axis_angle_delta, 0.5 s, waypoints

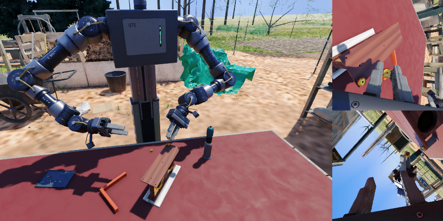R 424 -186 248, 46 89 -6, -48 19 -86, 44. L 469 14 197, 56 -63 -54, -5 -68 73, 17. Base. Camera 1040 -177 665, -84 26 -48, 30 95 -2

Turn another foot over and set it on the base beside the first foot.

right position: -1.5 -1.4 -0.5; rotation: 0.37 0.93 -0.06 19.4
left position: -0.2 4.1 -2.3; rotation: 0.82 -0.34 -0.46 47.8; gripper: 0.0
base: 0.0 0.0 0.0
